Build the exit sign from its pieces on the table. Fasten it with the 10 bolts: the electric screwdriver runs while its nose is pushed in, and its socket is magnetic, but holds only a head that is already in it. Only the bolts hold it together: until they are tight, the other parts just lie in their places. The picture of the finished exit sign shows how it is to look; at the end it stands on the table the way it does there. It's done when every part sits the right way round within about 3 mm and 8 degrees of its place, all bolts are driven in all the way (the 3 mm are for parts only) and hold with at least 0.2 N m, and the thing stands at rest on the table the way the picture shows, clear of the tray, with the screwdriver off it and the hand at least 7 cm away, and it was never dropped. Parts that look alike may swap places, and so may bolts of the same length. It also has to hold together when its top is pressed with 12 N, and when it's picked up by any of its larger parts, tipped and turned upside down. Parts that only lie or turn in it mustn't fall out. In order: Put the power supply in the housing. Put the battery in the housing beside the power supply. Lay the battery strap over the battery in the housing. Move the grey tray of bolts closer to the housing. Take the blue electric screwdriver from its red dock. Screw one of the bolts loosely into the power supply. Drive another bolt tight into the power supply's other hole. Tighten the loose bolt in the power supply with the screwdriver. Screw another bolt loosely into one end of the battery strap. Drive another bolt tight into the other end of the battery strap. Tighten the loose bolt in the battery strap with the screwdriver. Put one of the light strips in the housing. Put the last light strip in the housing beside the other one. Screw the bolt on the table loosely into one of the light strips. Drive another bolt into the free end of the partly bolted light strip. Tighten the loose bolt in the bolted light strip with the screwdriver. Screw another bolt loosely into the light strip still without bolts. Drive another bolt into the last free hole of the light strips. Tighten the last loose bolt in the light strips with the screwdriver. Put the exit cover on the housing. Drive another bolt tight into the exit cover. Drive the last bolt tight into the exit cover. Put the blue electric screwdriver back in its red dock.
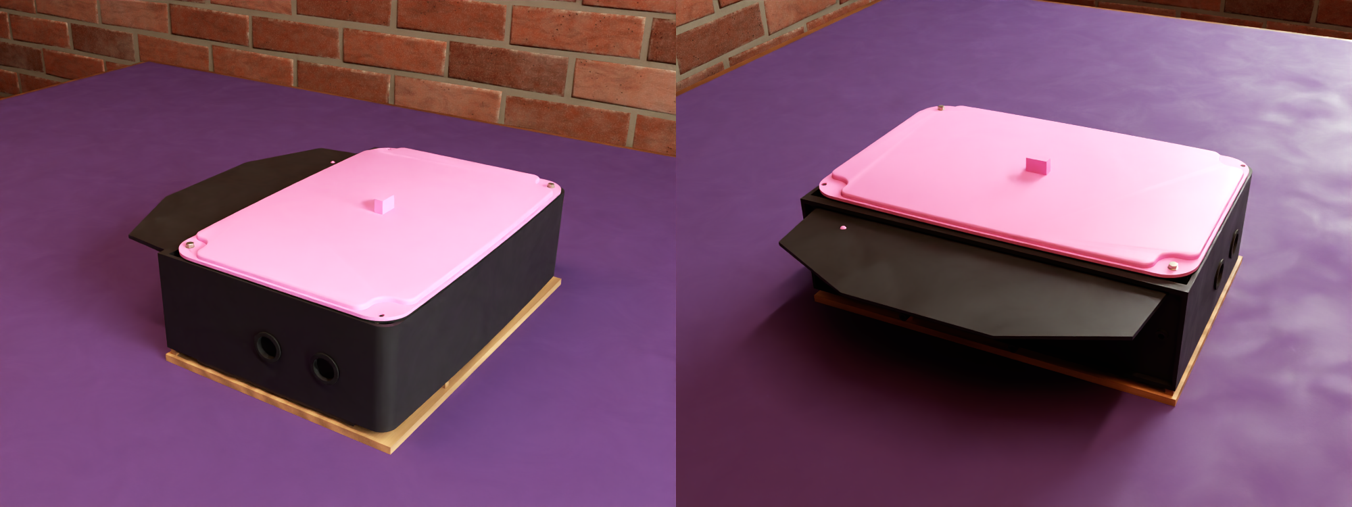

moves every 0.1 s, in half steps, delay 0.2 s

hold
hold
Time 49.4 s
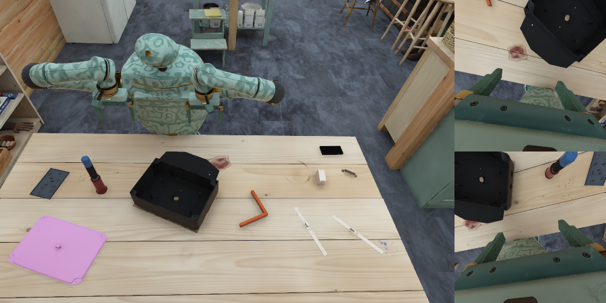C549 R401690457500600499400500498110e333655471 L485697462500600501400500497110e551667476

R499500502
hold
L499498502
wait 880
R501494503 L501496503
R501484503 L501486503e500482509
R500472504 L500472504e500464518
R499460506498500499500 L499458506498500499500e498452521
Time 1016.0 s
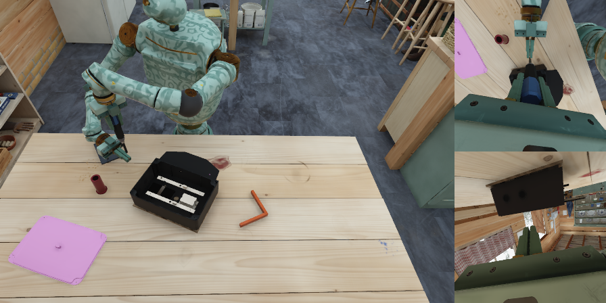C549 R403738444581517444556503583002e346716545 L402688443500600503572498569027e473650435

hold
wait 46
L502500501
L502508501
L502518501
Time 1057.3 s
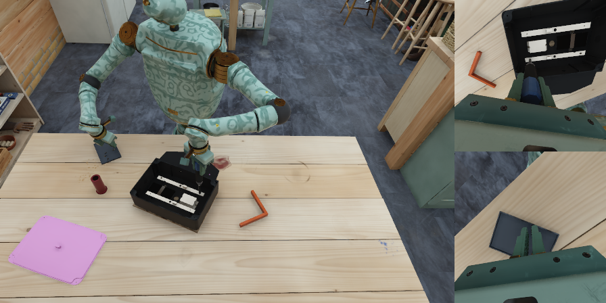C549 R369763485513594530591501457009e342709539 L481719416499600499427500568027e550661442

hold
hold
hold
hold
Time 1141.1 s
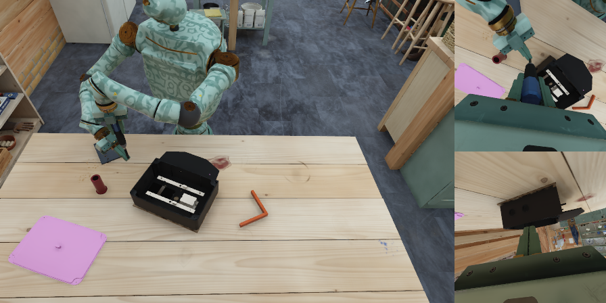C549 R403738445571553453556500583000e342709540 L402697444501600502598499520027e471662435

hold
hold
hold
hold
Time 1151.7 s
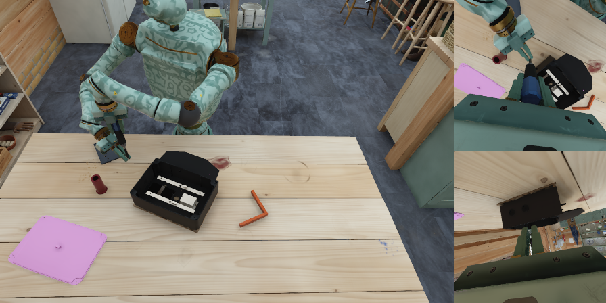C549 R402738445571553453556500583007e342709540 L402695444501600503597499524027e471660435

R467484522487486514500 L528498469498436499500
R460488527477474524500 L535508466498424499500
R465496525467462535500 L536512462500418500500
R477506520462452541500 L536510462500416500500
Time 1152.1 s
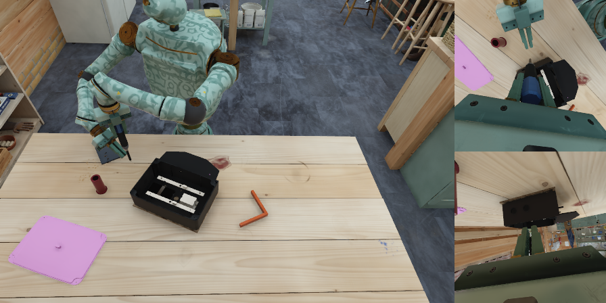C549 R395735450570556456543517589007e338707544 L408696436500600502573499569027e479656432

R481512515459448542500 L536510464498418499500
R481512515457446541500 L535510466498418499500e538490492
R482512518458444540500 L535510466500418500500
R482512518462442537500 L534512463500418500500
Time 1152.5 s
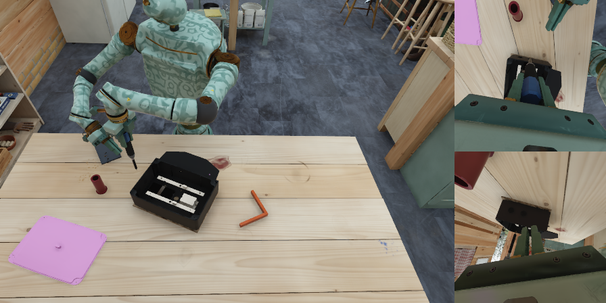C549 R391738453566565463502549587007e337705544 L415698428499600501525499597027e488653430

R482512518463440535500 L535514461498416499500
R483512516463440535500e505502494 L536516464498418499500
R480512517464438533500 L536518464497418501500
R480512517465436530500 L533522465497422501500
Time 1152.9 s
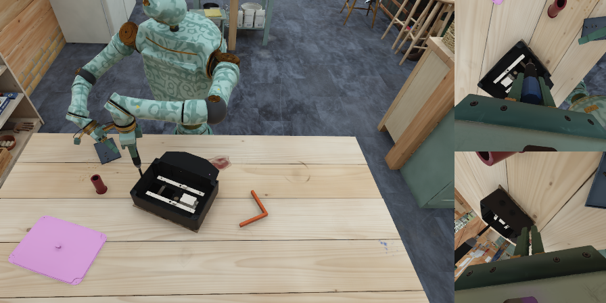C549 R387741457562573472451564559007e337705542 L423702419499600500463499593027e496650429

R480512517466434528500 L523532476500446500500
R480512517466434528500 L511538487500472500500
R479510516467432526500 L504526495
R479510516469430523500 L502506501500498500500
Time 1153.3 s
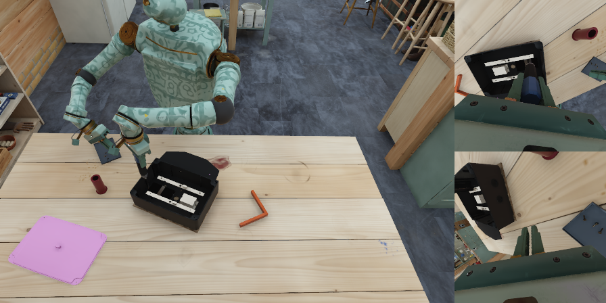C549 R382744461556581482418557502007e337705541 L428711414499600499427500569027e500651428

R480512519472430522500
R480512519472428520500
R480512517473428518500
R480514517475428514500e509506491
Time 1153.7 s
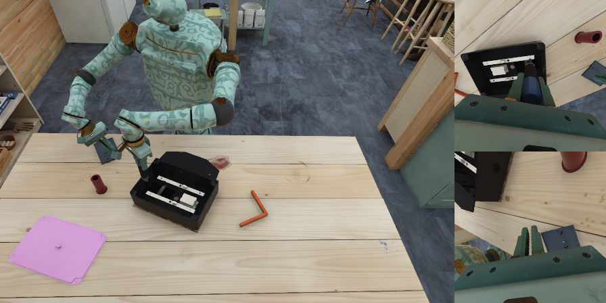C549 R377746465550586492422541453007e338704539 L428711414499600499427500569027e500652428

R480512517478426514500
R480510519478424514500
R478510518479424510500
R479510516480424508500
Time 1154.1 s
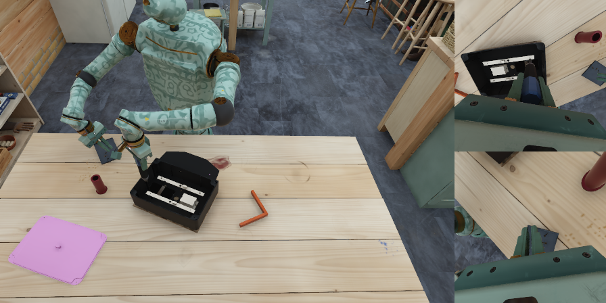C549 R372750469541591503464520409007e339705538 L428711414499600499427500569027e500652428

R479510516482424505500
R480510517485424504500e511508492
R480510517486422502500
R480516517488422501500
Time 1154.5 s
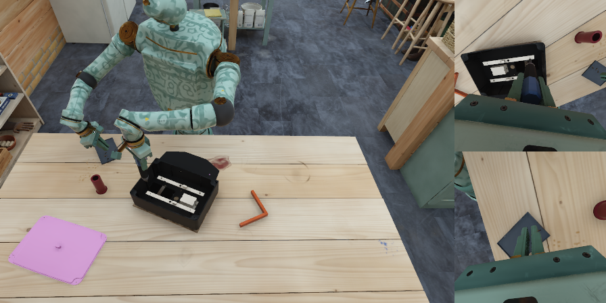C549 R367752471534593512514508401007e340706536 L428711414499600499427500569027e500652428

R481530515491430500500
R485544513492442498500
R491542509496464500500
R497532505
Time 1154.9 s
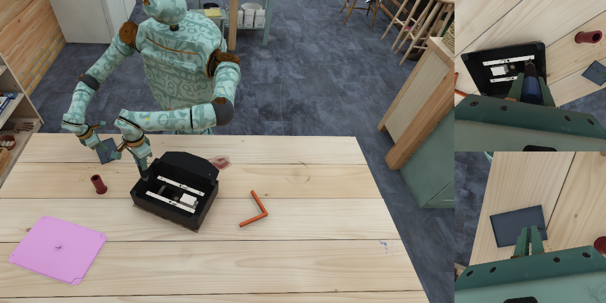C549 R364758474526594522562501422007e343709535 L428711414499600499427500569027e500652428

R499516502 L502496501
hold
R502500501
R502500501500500500500
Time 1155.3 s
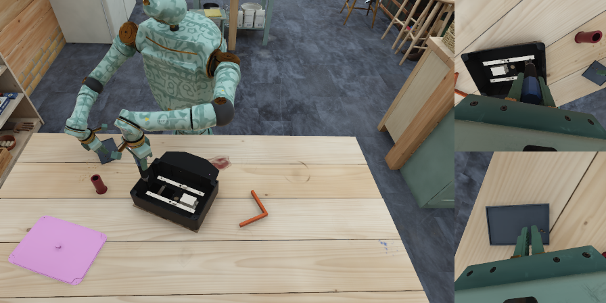C549 R363763475524594523566501425007e345711535 L429711414499600499427500569027e500652428

hold
hold
hold
hold
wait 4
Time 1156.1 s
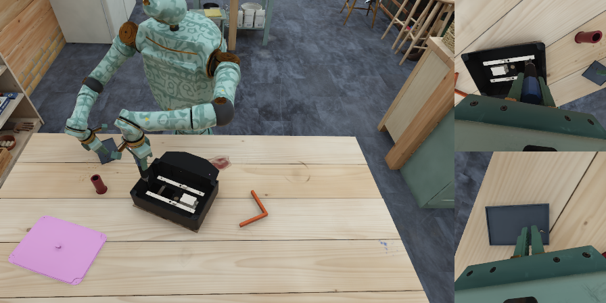C549 R363763475524594523566501425007e345711535 L429711413499600499427500569027e500652428

hold
hold
hold
hold
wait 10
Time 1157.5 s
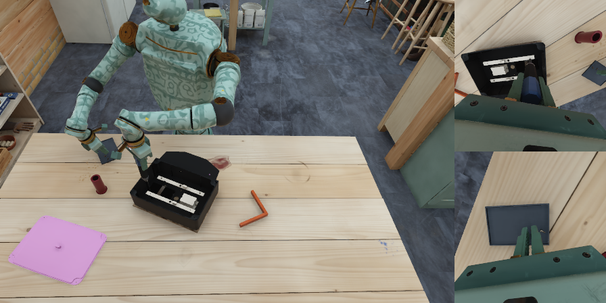C549 R363763475524594523566501425007e345711535 L429711413499600499427500569027e500652428

hold
hold
hold
hold
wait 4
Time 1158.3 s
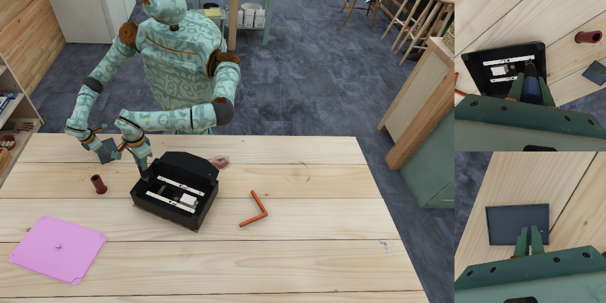C549 R363763475524594523566501425007e345711535 L429711413499600499427500569027e500652428

hold
hold
hold
hold
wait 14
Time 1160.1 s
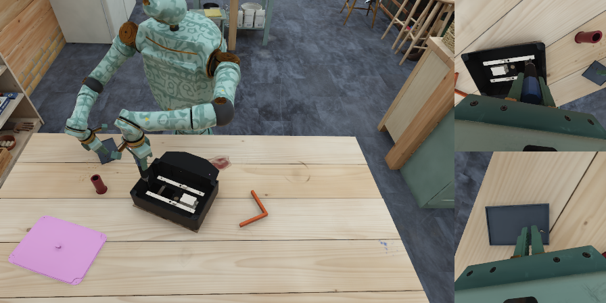C549 R363763475524594523566501425007e345711535 L429711413499600499427500569027e500652428

hold
hold
hold
hold
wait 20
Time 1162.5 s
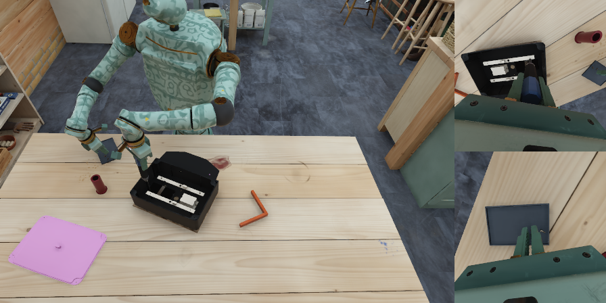C549 R363763475524594523566501425007e345711535 L429711413499600499427500569027e500652428

hold
hold
hold
hold
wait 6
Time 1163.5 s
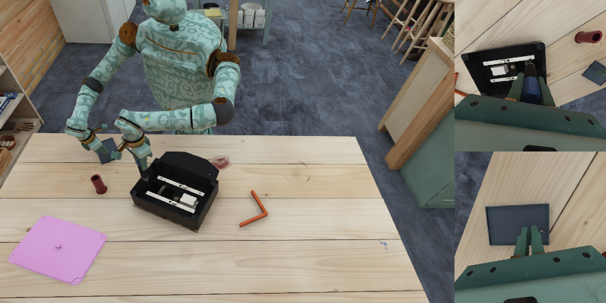C549 R363763475524594523566501425007e345711535 L429711413499600499427500569027e500652428

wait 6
L502504501
L502512501
L502516501
L500518500
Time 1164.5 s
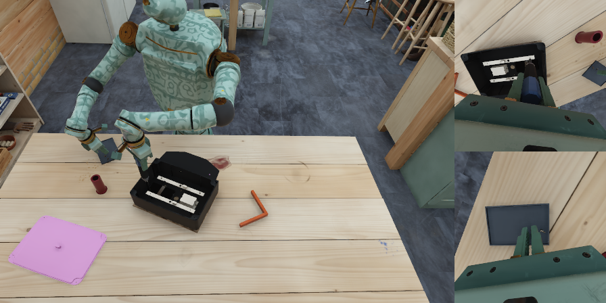C549 R363763475524594523566501425007e345711535 L429713413499600499427500569027e500653428

L500514500
L502508501
L501504503
L501502503
